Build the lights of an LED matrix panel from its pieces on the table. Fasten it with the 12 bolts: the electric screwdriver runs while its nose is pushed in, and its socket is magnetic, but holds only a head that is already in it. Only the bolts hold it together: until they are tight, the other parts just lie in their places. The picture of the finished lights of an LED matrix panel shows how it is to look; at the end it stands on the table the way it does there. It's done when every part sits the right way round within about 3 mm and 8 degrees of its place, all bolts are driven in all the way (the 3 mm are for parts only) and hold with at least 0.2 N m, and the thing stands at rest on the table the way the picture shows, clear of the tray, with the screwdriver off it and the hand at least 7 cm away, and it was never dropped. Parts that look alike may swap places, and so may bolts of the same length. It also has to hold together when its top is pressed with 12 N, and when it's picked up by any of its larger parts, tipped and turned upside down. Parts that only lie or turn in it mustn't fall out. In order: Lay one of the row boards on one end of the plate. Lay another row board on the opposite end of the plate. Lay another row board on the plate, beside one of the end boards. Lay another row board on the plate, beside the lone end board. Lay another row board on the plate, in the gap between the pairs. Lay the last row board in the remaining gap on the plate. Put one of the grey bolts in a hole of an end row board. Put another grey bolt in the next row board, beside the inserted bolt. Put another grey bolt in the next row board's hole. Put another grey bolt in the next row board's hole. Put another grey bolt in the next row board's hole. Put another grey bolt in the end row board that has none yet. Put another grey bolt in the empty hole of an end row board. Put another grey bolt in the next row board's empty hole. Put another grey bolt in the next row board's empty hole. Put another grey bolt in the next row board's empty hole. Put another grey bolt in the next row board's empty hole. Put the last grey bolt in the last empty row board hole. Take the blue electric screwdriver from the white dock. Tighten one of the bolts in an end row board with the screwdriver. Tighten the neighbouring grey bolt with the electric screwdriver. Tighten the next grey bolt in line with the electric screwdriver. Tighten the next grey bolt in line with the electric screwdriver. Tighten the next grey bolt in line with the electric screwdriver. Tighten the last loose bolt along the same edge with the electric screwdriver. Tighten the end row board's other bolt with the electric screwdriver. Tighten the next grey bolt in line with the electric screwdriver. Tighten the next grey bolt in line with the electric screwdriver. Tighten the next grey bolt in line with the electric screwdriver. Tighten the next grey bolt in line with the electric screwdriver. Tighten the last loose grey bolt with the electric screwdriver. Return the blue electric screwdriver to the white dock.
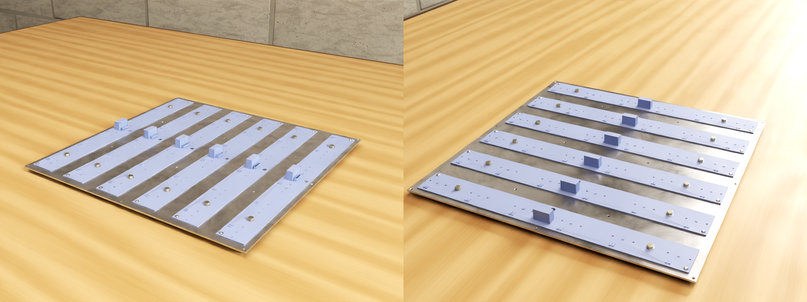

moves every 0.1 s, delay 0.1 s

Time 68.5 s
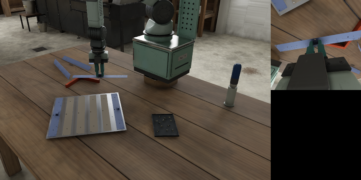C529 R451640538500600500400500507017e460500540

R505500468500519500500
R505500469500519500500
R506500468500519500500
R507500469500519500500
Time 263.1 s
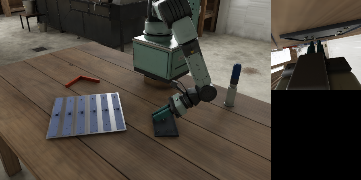C529 R518648456416555498503500400012e533543470

R500504500
R500504500
R500504500
R500503500
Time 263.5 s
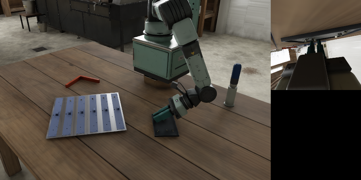C529 R518649456416555498503500400012e533544470

hold
hold
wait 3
R500500500500499500488
hold
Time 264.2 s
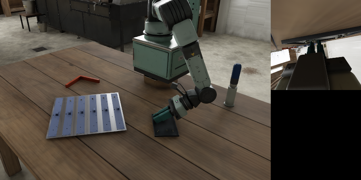C529 R518650456416555498503500400012e533545470

hold
hold
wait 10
R500494500
R498487500
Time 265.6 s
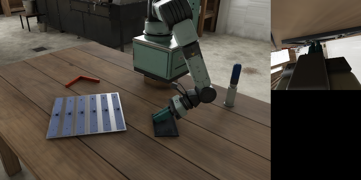C529 R518650456416555497504500400006e534544470

R490478502500501498500
R480473506500502495500e473467507
R467480510500503492500
R455490514501503489500
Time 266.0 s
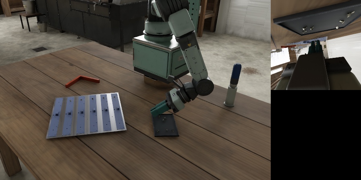C529 R514641457418558498503500400006e528534472

R452497515501503488500
R453500515500503488500
R453501515500503488500e450481522
R452502514500503488500
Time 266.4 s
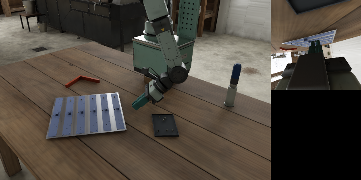C529 R494639463429571502498500400006e507522479

R452502514499504488500
R453502514499504488500
R453502515499503488500
R451502517499503488500
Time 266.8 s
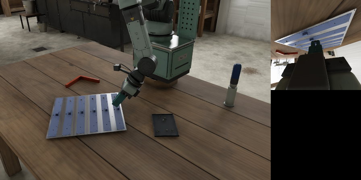C529 R470640471446584505492500400006e483514494

R453502516499503488500
R451501516498503487500e463495538
R452500515498503488500
R452500515498503488500
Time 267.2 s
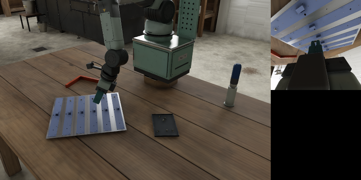C529 R452641477460592505488500401006e471512506

R452501515498503488500
R451501516498503488500e462515547
R452501516498503488500
R453501515498503489500
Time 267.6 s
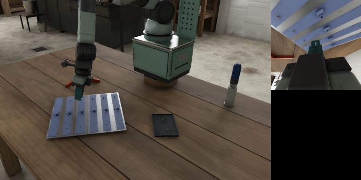C529 R431641484478597504483500401006e456515524

R454504515498502489500
R456507515498502489500
R467512511498502492500
R478516507498501495500
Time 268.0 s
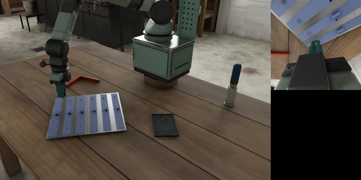C529 R409643491497600501478500402006e442532544

R489515504
R496511502500500500500
R500506500
hold
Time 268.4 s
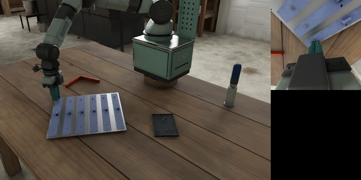C529 R405649493500600500477500403006e440538545

hold
R500500500
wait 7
R500501500
R500503501
R500504501
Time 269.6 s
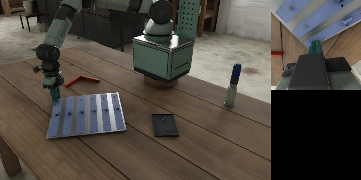C529 R405649493500600500477500403006e440538544

R500503500
R500503500
hold
R500502500
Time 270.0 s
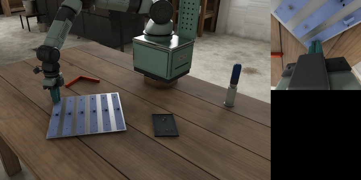C529 R405650493500600500477500403006e440539544

R500501500
hold
hold
hold
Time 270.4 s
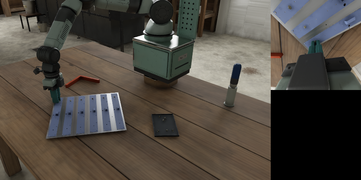C529 R405651493500600500477500403006e440539544

R500500500500500500514
R500500500500500500512
hold
hold
hold
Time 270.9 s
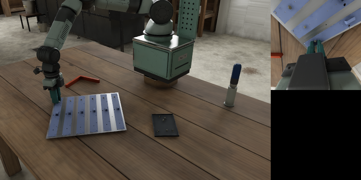C529 R405651493500600500477500403018e440539544

hold
hold
hold
hold
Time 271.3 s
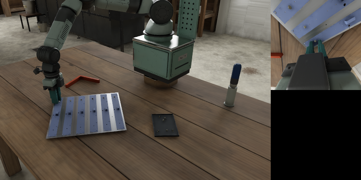C529 R405651493500600500477500403018e440539544

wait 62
R501496500
R502490499
R510484497500503500540e503486503
R523479493500507500540
R535481489500511500540
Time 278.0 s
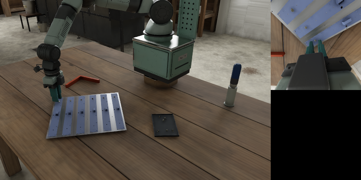C529 R407647492500600500476500403018e441536545

R544489485500514499537
R549495483500515499500
R551498483500516500500
R551501483501516500500
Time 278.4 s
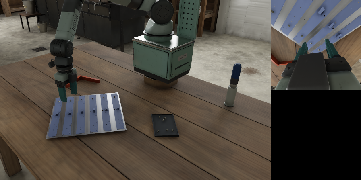C529 R425641486500600499457499410065e446524538

R552502483501516499500
R551501483500515499500
R550499483500515500500
R551498482500516500500
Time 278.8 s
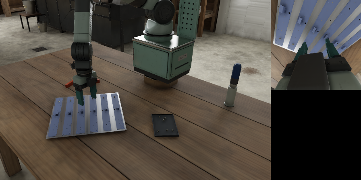C529 R450642477500600500435500424065e459514519

R549499483500516500500
R551500482500516500500e531492469
R551500482500516500500
R552500482500516499500
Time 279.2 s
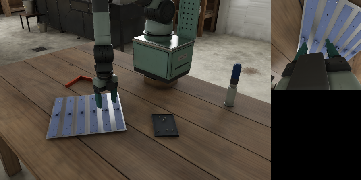C529 R472641469499600500418499442065e474510505

R551500482500516499500
R551500483500515500500
R552500483500515500500
R550501483500516500500
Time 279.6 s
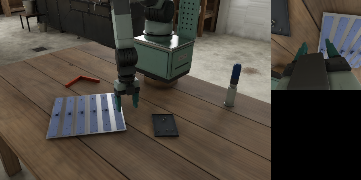C529 R495641462500600500407500463065e492508493

R550501483500516500500
R548502484500515500500
R550504483500515499500
R542509485500513499500
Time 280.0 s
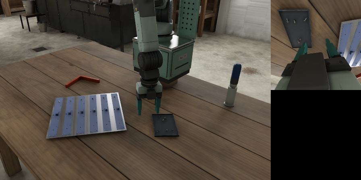C529 R514642455500600500401500483065e505509487

R529515490500509500500
R517517495500505500500
R506513498
R502508499
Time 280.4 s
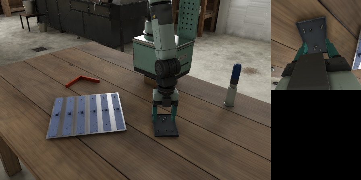C529 R528648450500600500400500498065e517515481

R500503499
hold
hold
hold
hold
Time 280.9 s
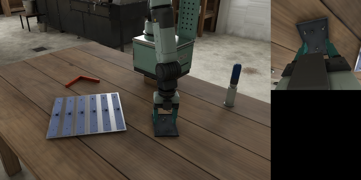C529 R528650450500600500400500498065e517516480

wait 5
R500502500
R500505500
R501506500
R501506501
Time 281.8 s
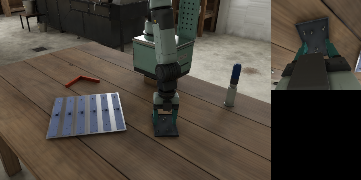C529 R528651450500600500400500498065e517517480

R500505501
hold
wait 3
R500500500500500500515
hold
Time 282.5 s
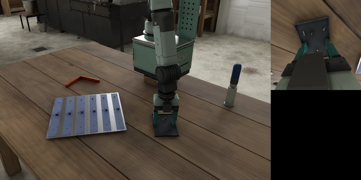C529 R528653450500600500400500498065e518518479

hold
hold
hold
hold
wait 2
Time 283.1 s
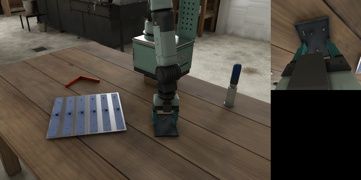C529 R528653450500600500400500498072e518518479

hold
hold
hold
hold
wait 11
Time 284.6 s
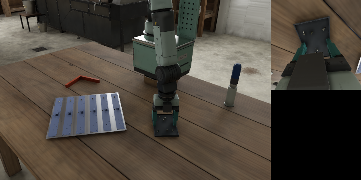C529 R528653450500600500400500498072e518518479

hold
hold
hold
hold
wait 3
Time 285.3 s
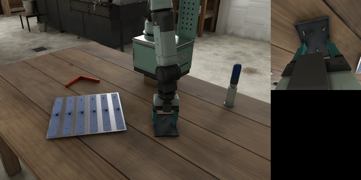C529 R528653450500600500400500498072e518518479

hold
hold
hold
hold
hold
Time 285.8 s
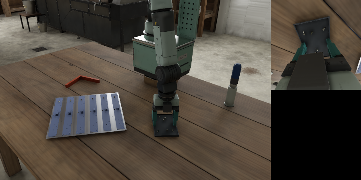C529 R528653450500600500400500498072e518518479

hold
hold
hold
hold
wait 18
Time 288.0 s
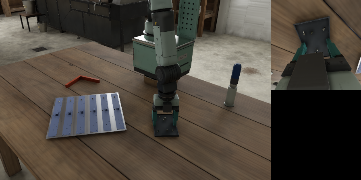C529 R528653450500600500400500498072e518518479

R500500500500499500500
R500500500500497500500
R500500500500494500500
R500500500500491500500
R500499500500488500500
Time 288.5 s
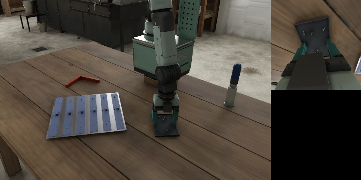C529 R528653450500600500400500493072e518518479

R500499500500484500500
R501499500500483500500
R500499500500483500500
R500499500500481500500
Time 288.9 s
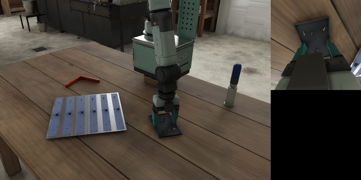C529 R528653450500600500403500475072e516518479

R500499499500481500500
R500499499500482500500
R500499500500483500500
R500499500499482500500
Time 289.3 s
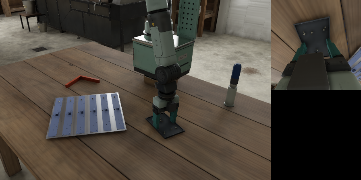C529 R528653450500600500415500447072e512519479

R500499500499482500500
R498499500500482500500
R499499500500482500500
R500499500499482500500
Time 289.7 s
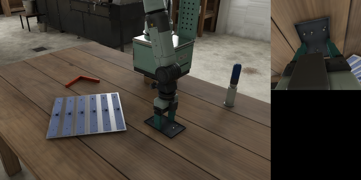C529 R528653450500600500429500429072e510520479

R501499499499483500500
R499499499500483500500
R499499499500482500500
R500499500499482500500
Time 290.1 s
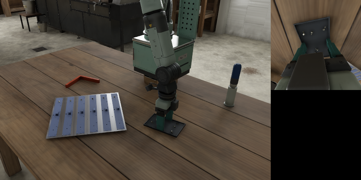C529 R528653450500600501453500412072e507521480

R500500500499482500500
R500500500500482500500
R500500500500482500500
R500500500499482500500
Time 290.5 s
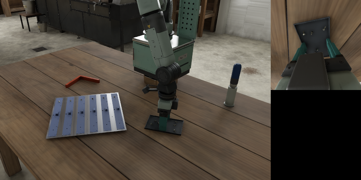C529 R528653450500600501474501403072e505522480

R500500500499482500500
R499500500499482500500e489504502
R499500500500483500500
R499500500500484500500
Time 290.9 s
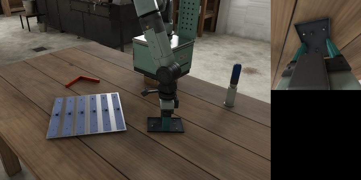C529 R528653450500600500500500400072e501523480

R500500500499486499500
R500500500499488499500
R500500499499490499500
R500500499499493499500
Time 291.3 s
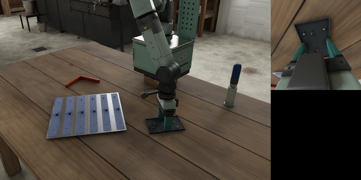C529 R528653450500600500522500402072e499524481

R500499499499495500500
hold
hold
R500499499
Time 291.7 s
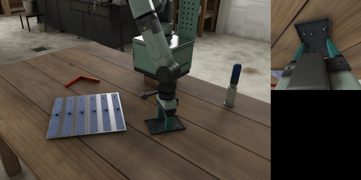C529 R528653450500600500527500404072e498524481

hold
hold
hold
R500499499500499500492
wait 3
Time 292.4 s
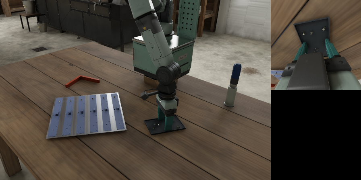C529 R528652450500600500528500404064e498524481

R500499501
R500495500
R500492500
R500492500500500500505
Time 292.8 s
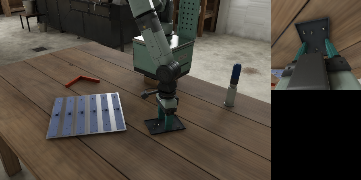C529 R528651450500600500528500404064e498524481

R500495500
hold
R500500500500500500497
hold
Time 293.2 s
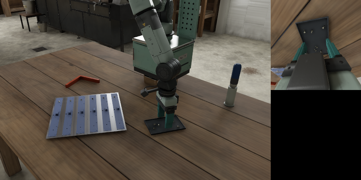C529 R528649450500600500528500404069e498522482

hold
hold
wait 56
R501496500
R501490500499501500460
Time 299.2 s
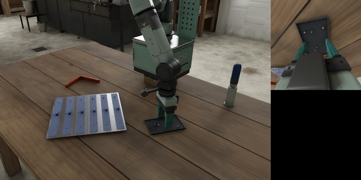C529 R528649450500600500528500404066e498521482

R501485501499502504460
R502483502498504509460
R504486502497506513500
R503491503497508514500
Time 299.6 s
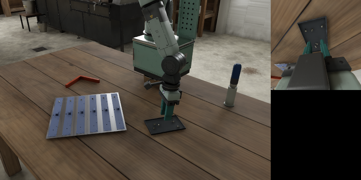C529 R529643450491600498524500403025e503516483

R504495503497508516500
R504497503497508516500
R504498502498508516500
R504498502498508516500
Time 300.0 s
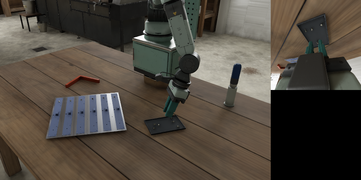C529 R531640452465594496510500401021e525513481

R505499503499508517500
R505499503499507517500
R504498503500507516500
R504498502500508516500
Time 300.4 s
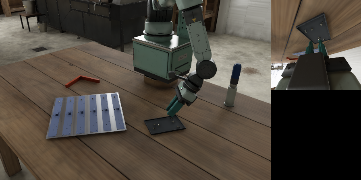C529 R533640453443582501499500400021e539519479

R504499502501508516500
R505499503501508516500
R505501503502508516500
R505504502502507516500
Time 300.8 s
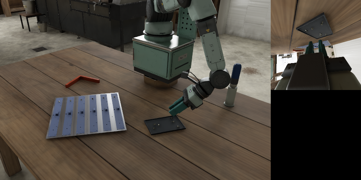C529 R534639454428568509488500401021e548526477

R504509502502506513500
R503516501501504508500
R502517501501502504500
R501514501
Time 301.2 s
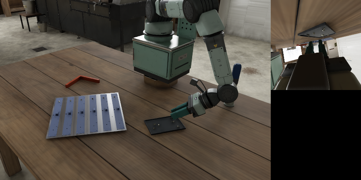C529 R536644455418555517480500402021e556540475

R500508500
R500504500
hold
hold
